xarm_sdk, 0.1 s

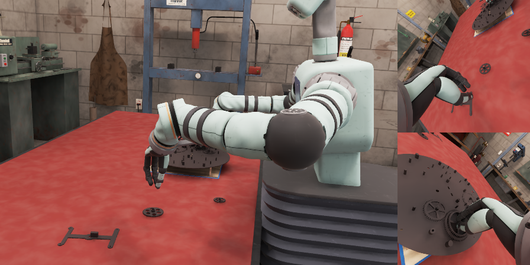R 438 -412 57, -1 9 -100, 84 53 4, 0, tips 12 35 104, 20 46 105, 5 43 105. L 443 275 153, 1 0 -100, -70 72 0, 10, tips 12 -28 104, 20 -50 105, 5 -50 105. Base. Camera 209 1106 501, 16 -96 -25, -98 -17 5
right.set_servo_cartesian([437.6, -412.0, 57.1, 177.9, -4.7, 122.5])
right.set_gripper_position(0)
right.move_thumb(12.3, 35.0, 104.0)
right.move_index(20.4, 46.5, 105.5)
right.move_middle(5.2, 43.2, 104.9)
left.set_servo_cartesian([443.0, 274.6, 153.2, -179.8, 0.3, -135.9])
left.set_gripper_position(102)
left.move_thumb(12.2, -27.9, 104.2)
left.move_index(19.7, -50.0, 104.8)
left.move_middle(5.5, -50.4, 104.8)
base.move(0.0, 0.0, 0.0)

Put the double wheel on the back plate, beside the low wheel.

right.set_servo_cartesian([436.6, -412.3, 57.5, 177.5, -4.5, 118.5])
right.move_thumb(12.8, 36.3, 104.3)
right.move_index(19.4, 45.3, 104.3)
right.move_middle(5.3, 43.5, 105.0)
left.set_servo_cartesian([442.8, 274.8, 153.4, -179.8, 0.4, -135.9])
left.set_gripper_position(101)
left.move_thumb(12.2, -28.0, 104.2)
left.move_index(19.7, -50.1, 104.8)
left.move_middle(5.5, -50.5, 104.8)
base.move(0.0, 0.1, 0.0)
